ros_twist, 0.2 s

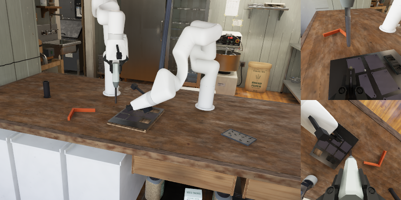R 448 -136 291, 0 1 -100, 54 -84 -1, 34. L 470 -40 94, -25 -80 -54, -96 29 1, 2. Camera 1652 373 604, -91 -24 -35, -27 96 5

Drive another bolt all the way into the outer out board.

right_twist: {linear: {x: 0.000, y: 0.000, z: 0.000}, angular: {x: 0.00, y: 0.00, z: 0.00}}
right_gripper: {position: 0.000}
left_twist: {linear: {x: -0.003, y: -0.144, z: -0.075}, angular: {x: -0.26, y: 0.05, z: -0.03}}
left_gripper: {position: 0.000}
